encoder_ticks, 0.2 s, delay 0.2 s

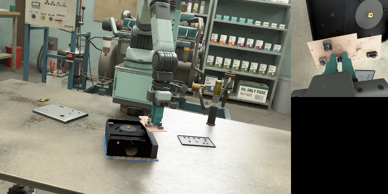R joints -15 46 10 103 -13 31 91, 451 154 125, 0 1 -100, -85 -52 0, 15. Camera 1536 284 501, -95 -16 -26, -20 97 14
1880,2575,2160,3223,1899,2404,3087,15

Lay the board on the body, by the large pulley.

1913,2605,2125,3213,1931,2379,3120,0
